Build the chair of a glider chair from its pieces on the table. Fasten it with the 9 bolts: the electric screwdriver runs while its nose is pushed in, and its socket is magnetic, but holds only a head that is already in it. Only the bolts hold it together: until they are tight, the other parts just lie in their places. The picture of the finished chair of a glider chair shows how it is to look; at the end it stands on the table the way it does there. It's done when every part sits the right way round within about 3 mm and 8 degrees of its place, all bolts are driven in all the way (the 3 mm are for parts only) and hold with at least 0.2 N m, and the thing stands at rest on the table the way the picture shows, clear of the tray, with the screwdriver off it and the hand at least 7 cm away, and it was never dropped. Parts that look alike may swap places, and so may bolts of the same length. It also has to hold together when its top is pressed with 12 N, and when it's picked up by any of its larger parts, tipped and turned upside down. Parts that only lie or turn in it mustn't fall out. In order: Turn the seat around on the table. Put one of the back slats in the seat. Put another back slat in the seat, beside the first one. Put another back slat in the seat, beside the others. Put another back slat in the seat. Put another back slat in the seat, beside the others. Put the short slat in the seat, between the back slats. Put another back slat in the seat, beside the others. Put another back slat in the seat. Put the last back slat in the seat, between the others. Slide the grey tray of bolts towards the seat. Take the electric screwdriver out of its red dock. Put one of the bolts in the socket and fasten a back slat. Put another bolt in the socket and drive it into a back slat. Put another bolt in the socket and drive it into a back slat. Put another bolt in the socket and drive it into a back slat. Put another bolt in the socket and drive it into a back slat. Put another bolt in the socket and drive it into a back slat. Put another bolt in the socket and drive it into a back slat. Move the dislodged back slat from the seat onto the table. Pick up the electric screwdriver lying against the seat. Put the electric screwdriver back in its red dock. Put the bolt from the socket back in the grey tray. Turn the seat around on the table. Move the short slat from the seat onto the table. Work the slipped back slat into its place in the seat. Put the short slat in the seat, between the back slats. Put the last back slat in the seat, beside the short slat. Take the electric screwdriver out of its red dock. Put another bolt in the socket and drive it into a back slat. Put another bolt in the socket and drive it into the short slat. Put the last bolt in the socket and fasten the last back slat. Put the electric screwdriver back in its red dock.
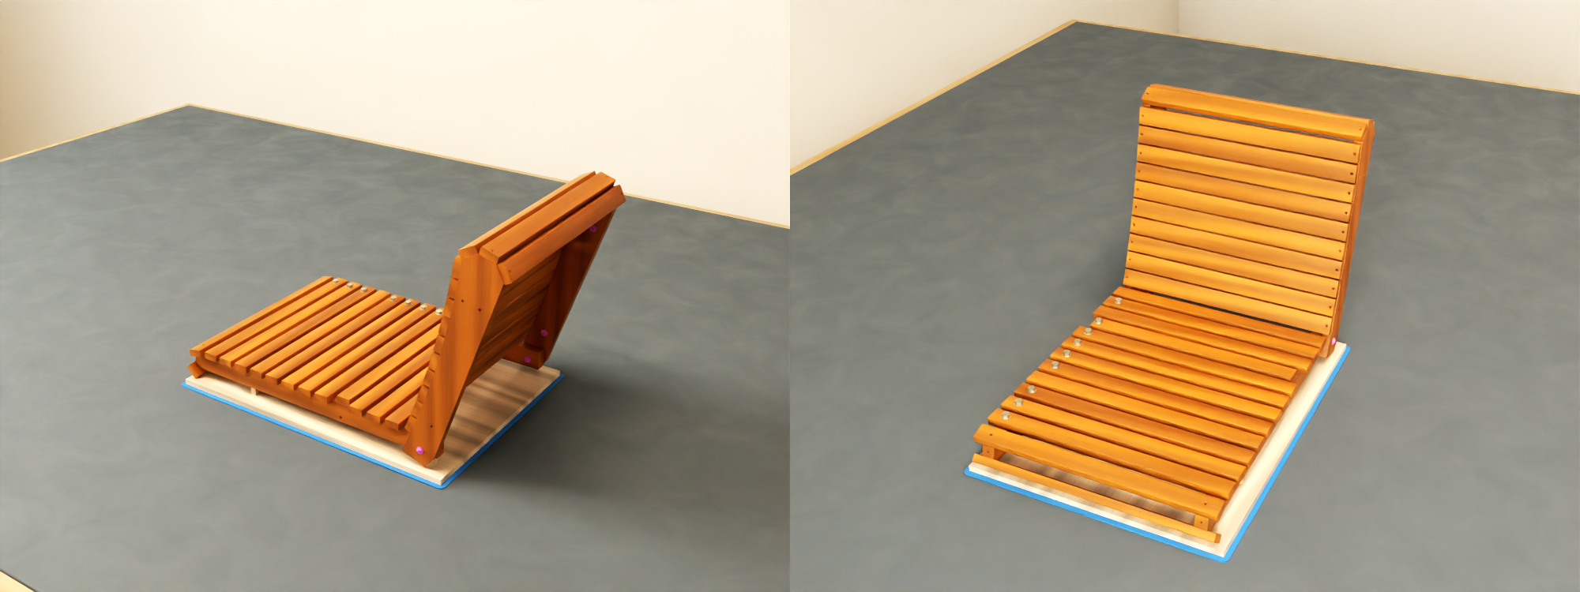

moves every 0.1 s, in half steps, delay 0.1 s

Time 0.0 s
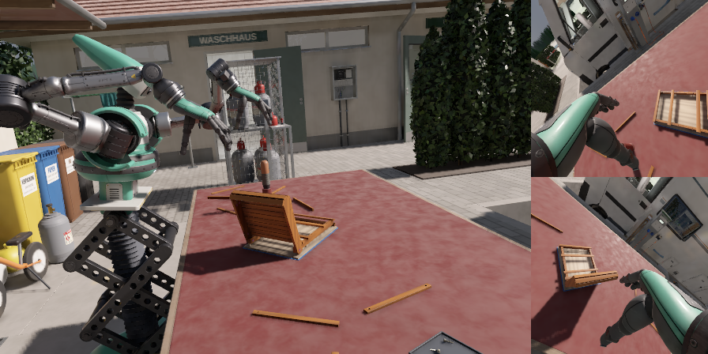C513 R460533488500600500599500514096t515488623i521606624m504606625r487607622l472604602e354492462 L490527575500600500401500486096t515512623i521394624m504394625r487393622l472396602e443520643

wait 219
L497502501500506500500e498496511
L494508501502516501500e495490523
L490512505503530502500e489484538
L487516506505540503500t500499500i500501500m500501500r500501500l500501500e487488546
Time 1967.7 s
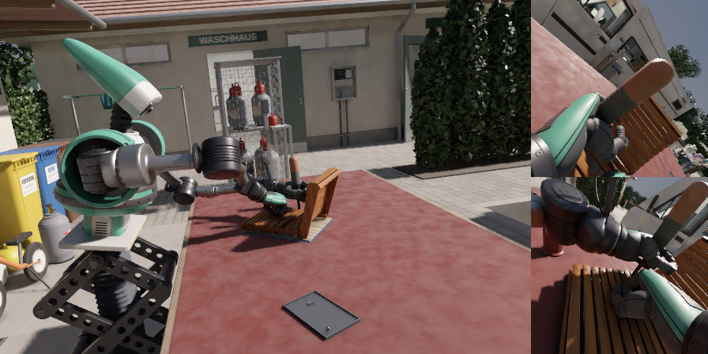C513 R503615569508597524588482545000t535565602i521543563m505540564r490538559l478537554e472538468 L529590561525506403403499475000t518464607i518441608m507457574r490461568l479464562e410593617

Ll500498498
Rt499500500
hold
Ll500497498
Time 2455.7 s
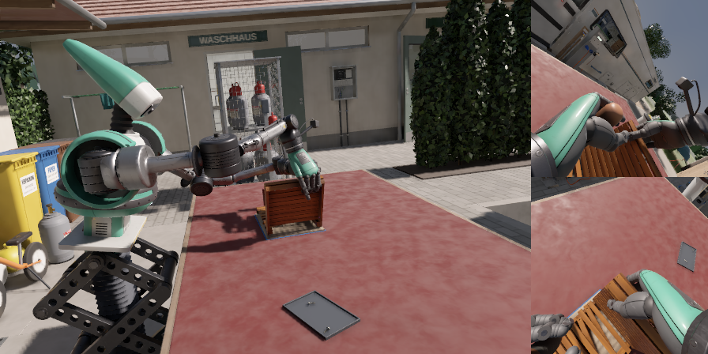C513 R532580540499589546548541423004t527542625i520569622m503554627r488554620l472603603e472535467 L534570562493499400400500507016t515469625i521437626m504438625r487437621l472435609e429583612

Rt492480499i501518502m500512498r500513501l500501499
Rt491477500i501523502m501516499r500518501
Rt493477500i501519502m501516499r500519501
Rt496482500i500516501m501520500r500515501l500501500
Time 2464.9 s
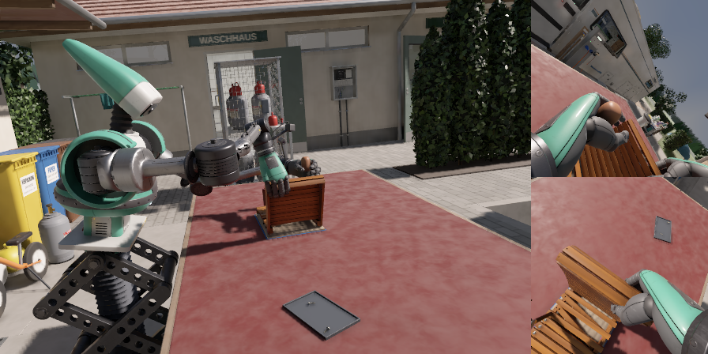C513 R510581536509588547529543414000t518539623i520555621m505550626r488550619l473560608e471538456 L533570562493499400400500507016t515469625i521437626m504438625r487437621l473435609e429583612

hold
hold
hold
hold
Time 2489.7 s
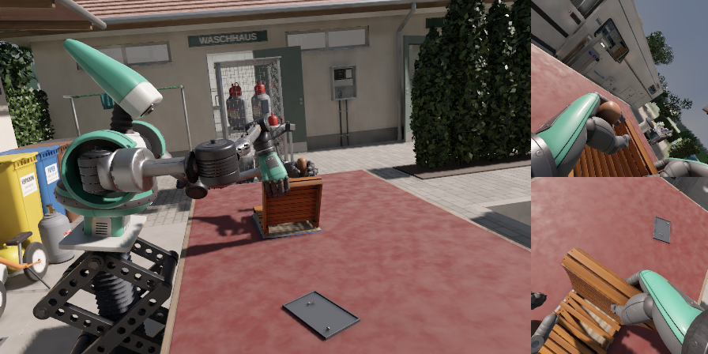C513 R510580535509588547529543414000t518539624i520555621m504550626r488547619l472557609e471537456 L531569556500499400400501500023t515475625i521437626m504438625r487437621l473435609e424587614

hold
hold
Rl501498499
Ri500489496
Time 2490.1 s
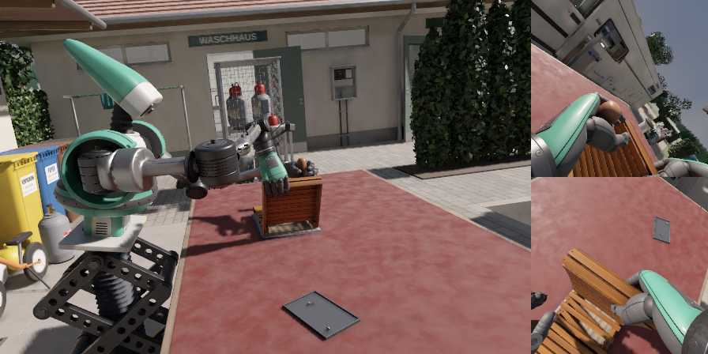C513 R510580535509588547529542414000t517539624i520555621m503550626r488547619l472557609e471537456 L531569556500498400400501500020t515473625i521437626m504438625r487437621l472435609e424587614

hold
hold
Rl500500501
hold
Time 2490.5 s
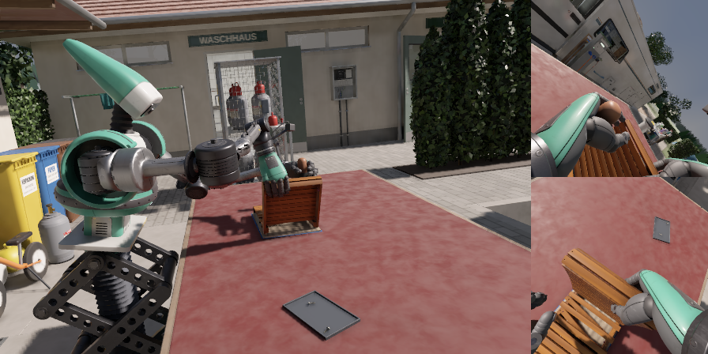C513 R510580535509588546529542414000t517539624i520555621m503550626r488547619l472556609e471537456 L531569556500498400400501500019t515471625i521437626m504438625r487437621l473434609e424587614

Rl500499500
Rl501497499
hold
Rt505542475
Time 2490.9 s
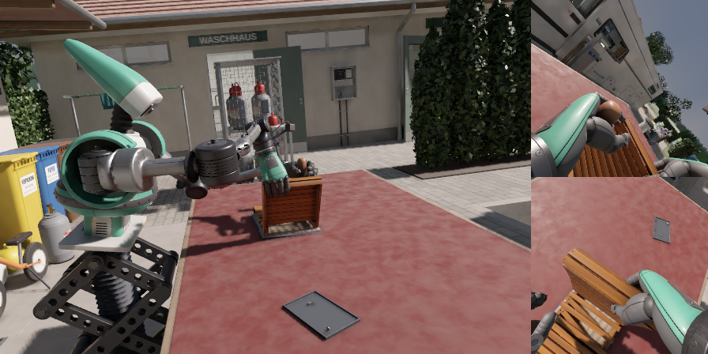C513 R510580535509588546529542414000t517539624i520555621m503550626r488547619l472556609e471537456 L531569556500499400400501500021t515474625i521437626m504438625r487437621l472435609e424587614

hold
hold
hold
Rl500499500
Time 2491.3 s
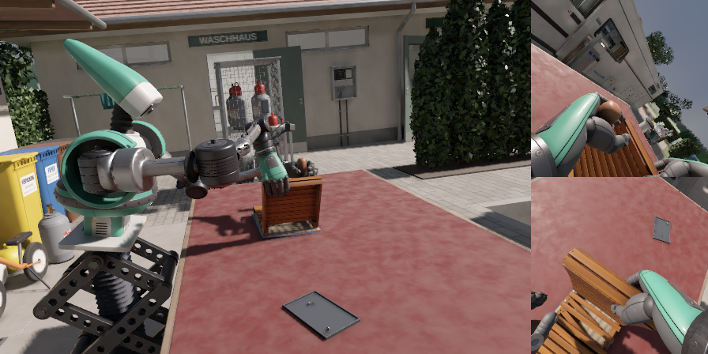C513 R510580535509588546529542414000t517539624i520555621m503550627r488547619l472556609e471537456 L531569556500499400400501500021t515473625i521437626m504438625r487437621l472435609e424587614

hold
hold
Rl501498500
hold
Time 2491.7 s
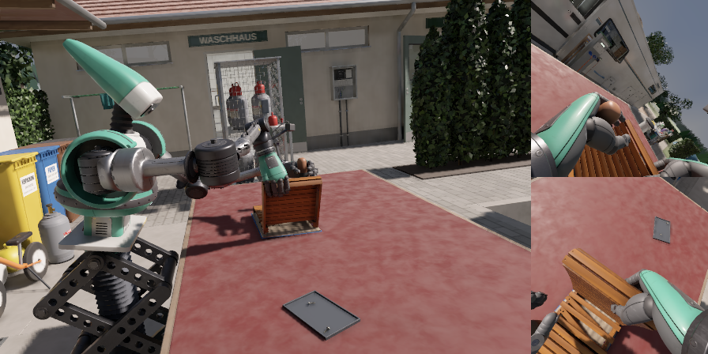C513 R510580535509588547529542414000t517539624i520555621m503550627r488547619l471556609e471537456 L531569556500499400400501500024t514476625i521437626m504438625r487437621l472435609e424587614

hold
Rl501497499
hold
hold
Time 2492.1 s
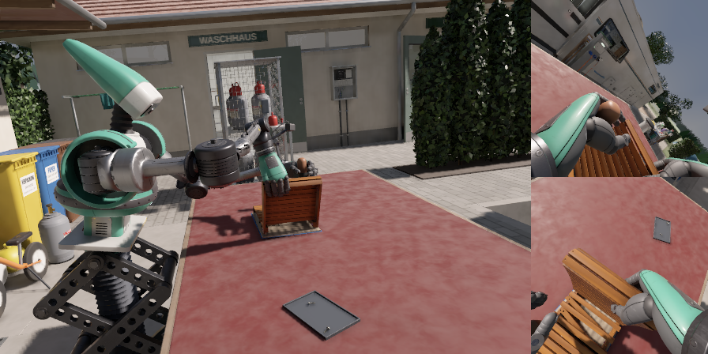C513 R510580535509588547529542414000t517539624i520555621m503550627r488547619l471556609e471537456 L531569556500499400400501500026t514478625i521437626m504438625r487437621l472435609e424587614

Rt506542474m503484490
Rl501499500
hold
hold
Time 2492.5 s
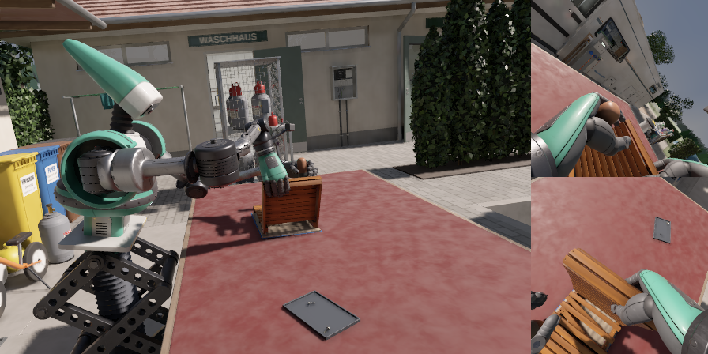C513 R510580535509588547529543414000t517539624i520555621m503550626r488547619l472555609e471537456 L531569556500500400400501500026t514478625i521437626m504438625r487437621l472435609e424586615

hold
hold
hold
Rt505542475i500488496m503487492
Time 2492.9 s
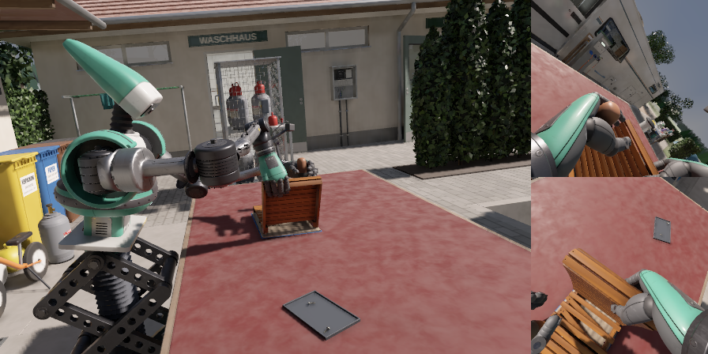C513 R510580535509588547529542414000t517539624i520555621m503550626r488547619l471556609e471537456 L531569556500500400400501500027t514479625i521437626m504438625r487437621l472435609e424586615

Rm503484491l501498499
Rr500499500
hold
Rr500498499l500499500
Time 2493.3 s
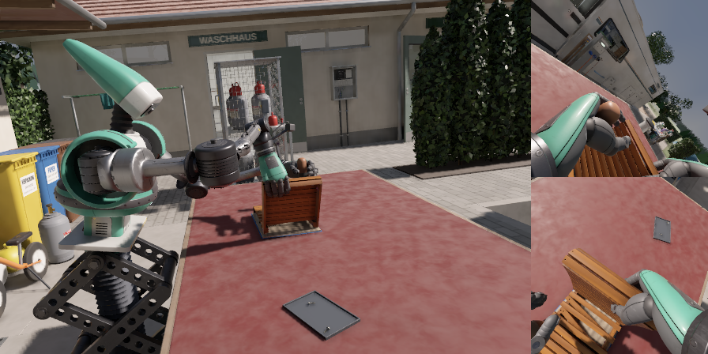C513 R510580535509588547529543414000t517539624i521555621m503550626r488547620l472555609e471537456 L531569556500499400400501500027t514479625i521437626m504438625r487437621l472435609e424587614

hold
hold
hold
hold
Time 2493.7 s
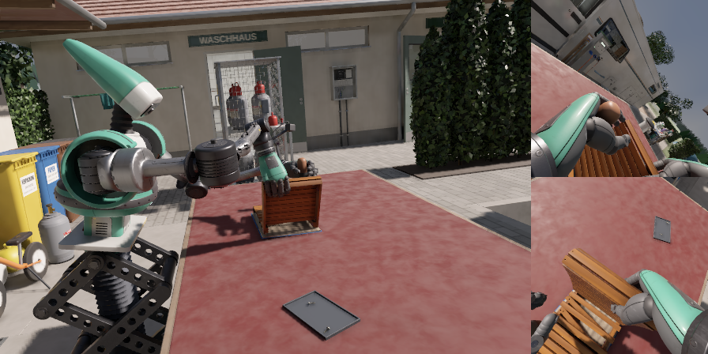C513 R510580535509588547529543414000t517539624i521555621m503550627r488547620l472555609e471537456 L531569556500499400400501500024t514476625i521437626m504438625r487437621l472435609e424587615

hold
hold
hold
hold
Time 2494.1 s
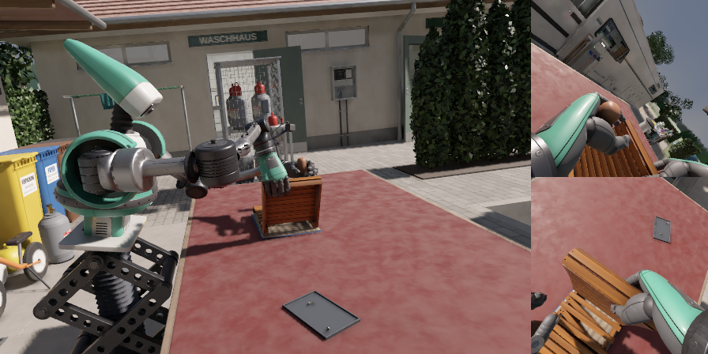C513 R510580536509588547529543414000t517539624i521555621m503550627r488547620l471555609e471537456 L531569556500499400400501500024t514476625i521437626m504438625r487437621l472435609e424587615

Rl501498500 Lt501494499
Lt502483498i500504499m500502499
Lt502474494i500509497m500504498
Lt503464490i500514495m500507497
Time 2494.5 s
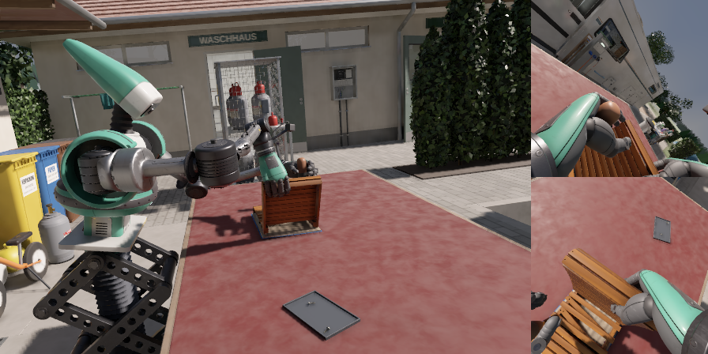C513 R510580535509588547529543414000t517539624i521554621m503550626r488547619l471555609e471537456 L531569556500499400400501500028t514481625i521438625m504438625r487437621l472435609e424587614

Rl502497499 Lt505455483i499517493m501509496
L496498488t504466486i499511495
L496500488t504468489i500504498m500503499
Rl500499500 L498498489t504475492i500502499m500499501
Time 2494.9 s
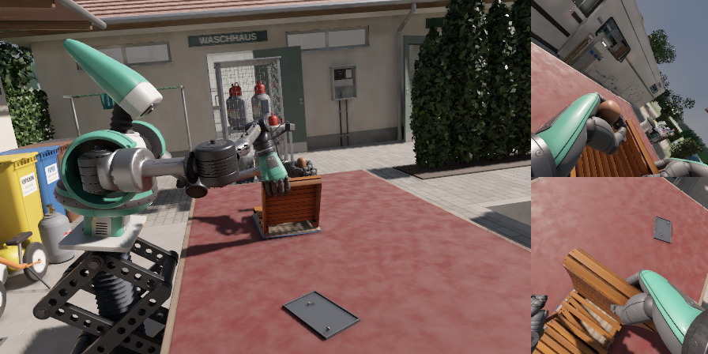C513 R510580535509588547529543414000t518539624i521554621m504550626r488547620l472554609e471538455 L531569556500500400400500500000t514465619i520452621m505447621r487437621l472434609e424586615

Lt505483496i500502499m500497502l501502500
Lt505492500i499501499m500498500
Rl501498500 Lt504502504i500499500m500500501r500502500
Rm502487492 Lt506503506i500494502m500498501r501500500l501501500
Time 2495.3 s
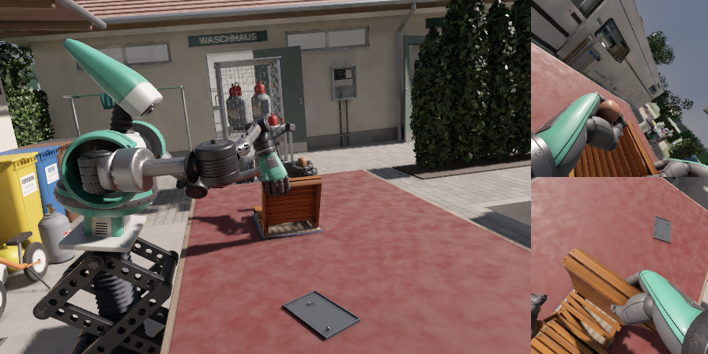C513 R510580535509588547529543414000t518539624i521554621m504550626r488547619l471555609e471537456 L531569556500499400400500500000t510454615i521450622m504443624r487437621l472432609e424587615

Rm502485491l502497499 L495502490t505514508i500490503m500495502l501503500
Rr501499500 Lr500499500
hold
Rl501499500 Li500498500
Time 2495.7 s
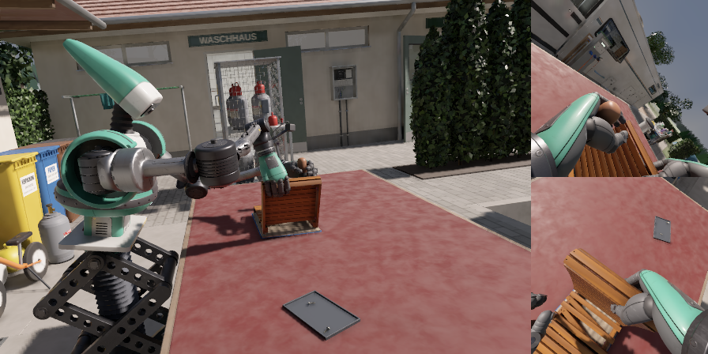C513 R510580536509588547529543414000t518539624i521554621m503549626r488547619l472554609e471537456 L531569556500499400400501500016t514470624i521440625m504439625r488437621l472434609e424587614

hold
Rl500499500
Rr500498499l501498499 L498500489
hold
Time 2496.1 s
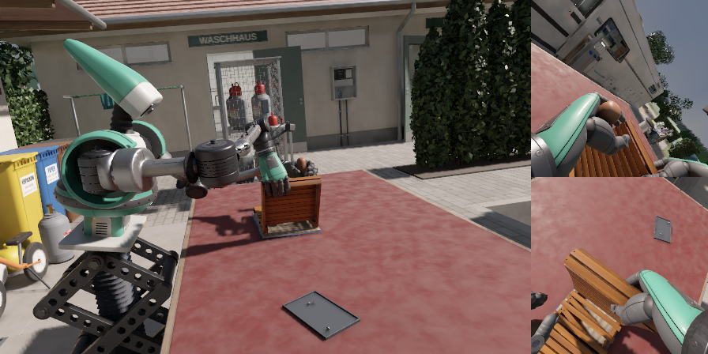C513 R510580535509588547529543414000t518539624i521554621m503549626r489547620l472554609e471538455 L530569556500499400400500500022t514475625i521438625m504438625r487437621l473435609e424587615

hold
Rl500499500
L495500490
hold
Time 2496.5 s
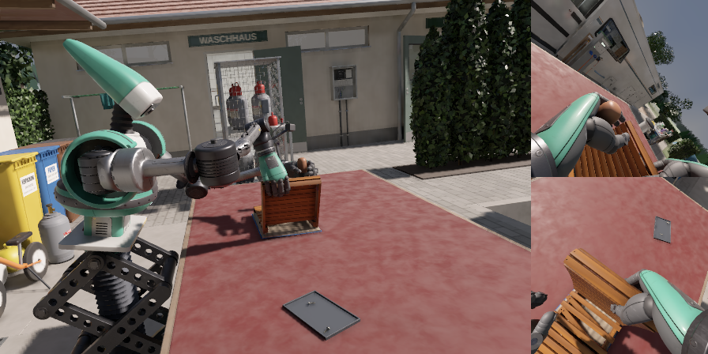C513 R510580536509588547529543414000t518539624i521554621m503549626r488547620l472553609e471537456 L531569556500499400400501500019t515472625i521438625m504438625r487437621l473434609e424587614

Rl501499500 Lt500497500
hold
hold
hold
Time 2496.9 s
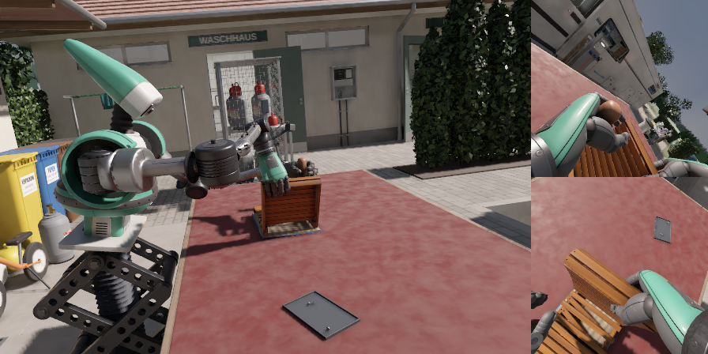C513 R510580536509588547529543414000t518539624i521554621m503549626r488547620l472554609e471537456 L531569556500498400400501500020t515473625i521438625m504438625r487437621l473434609e424587614

hold
hold
hold
hold
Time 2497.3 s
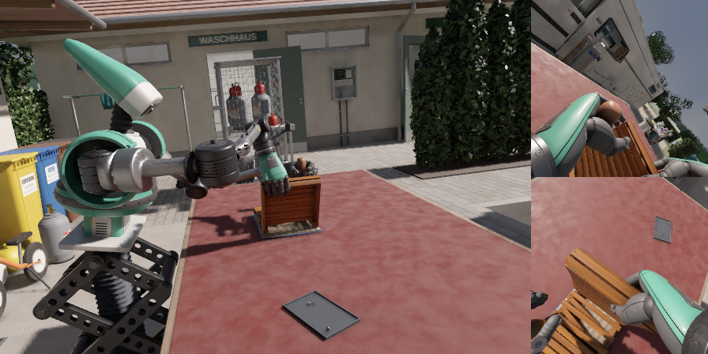C513 R510580535509588547529543414000t518539624i521554621m503549626r488547620l472554609e471537456 L531569556500499400400501500027t514480625i521438625m504438625r487437621l473435609e424587614

hold
hold
hold
hold
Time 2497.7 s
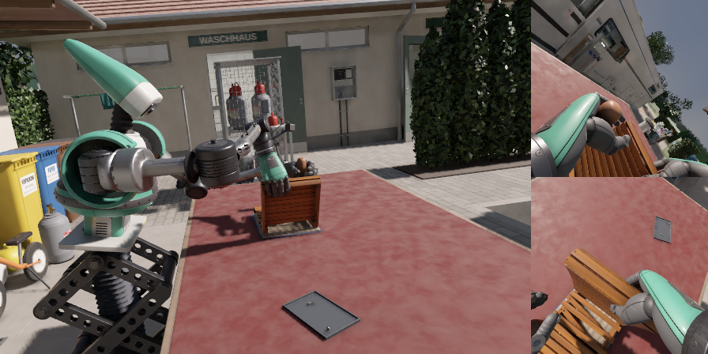C513 R510580536509588547529543414000t518539624i521554621m503549626r488547620l472554609e471537456 L531569556500499400400501500023t515476625i521438625m504438625r487437621l473435609e423587614

hold
hold
hold
hold
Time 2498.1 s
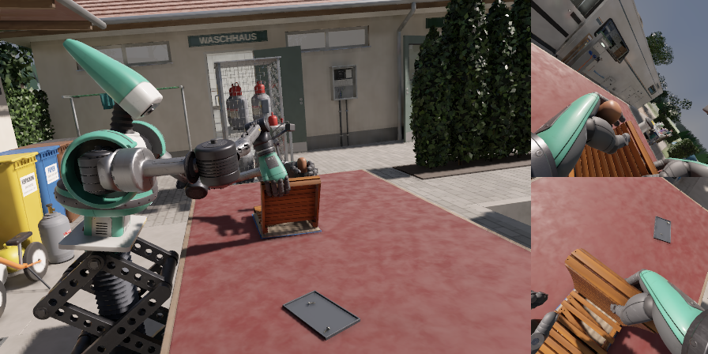C513 R510580535509588547529543414000t518539624i521554621m503549626r488547620l472554609e471537456 L531569556500498400400501500021t515474625i521438625m504438625r487437621l473435609e424587614

hold
Rr500499500
hold
hold
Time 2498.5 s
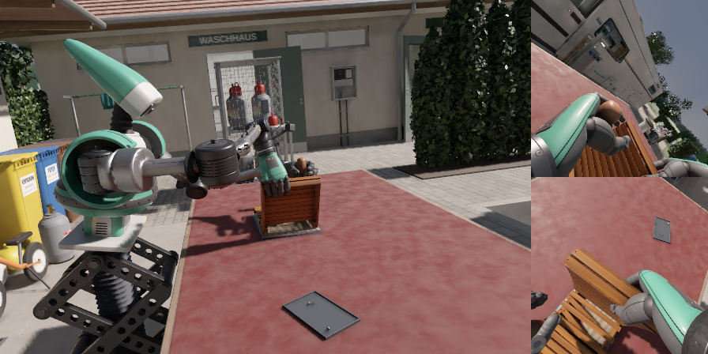C513 R510580536509588547529542414000t518539624i521555621m503549626r488547620l472554609e471537456 L530569556500499400400501500024t514477625i521438625m504438625r487437621l473435609e424587614

Rr500501500
hold
hold
Rr500498499
